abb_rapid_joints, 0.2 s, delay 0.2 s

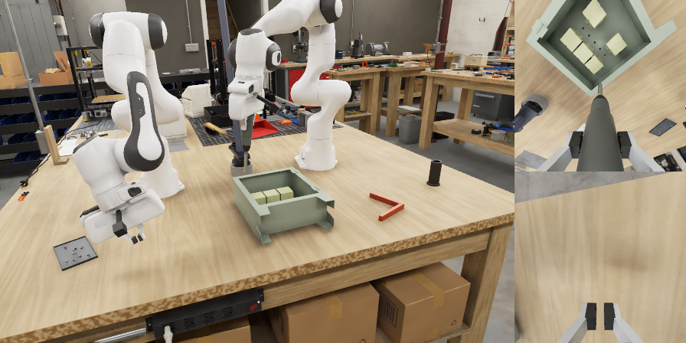R joints 1 18 -10 138 53 26 -55, 550 -434 89, 18 28 -94, -1 -96 -29, 8. L joints 36 -7 16 130 9 55 -83, 359 -53 314, -4 -9 -99, 77 -64 3, 37. Camera 1413 -332 582, -89 26 -37, 30 95 -5
T_ROB_R: MoveAbsJ [1.1,17.7,-9.9,138.0,53.5,26.1,-54.9], vmax, fine, tool0;
T_ROB_R: g_MoveTo 7.9;
T_ROB_L: MoveAbsJ [36.2,-7.0,16.0,129.8,9.0,54.5,-82.6], vmax, fine, tool0;
T_ROB_L: g_MoveTo 36.7;

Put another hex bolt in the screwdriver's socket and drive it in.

T_ROB_R: MoveAbsJ [1.9,18.9,-17.3,136.9,50.1,27.9,-26.4], vmax, fine, tool0;
T_ROB_R: g_MoveTo 8.9;
T_ROB_L: MoveAbsJ [37.2,-9.6,18.9,136.7,3.8,52.4,-76.5], vmax, fine, tool0;
T_ROB_L: g_MoveTo 27.1;
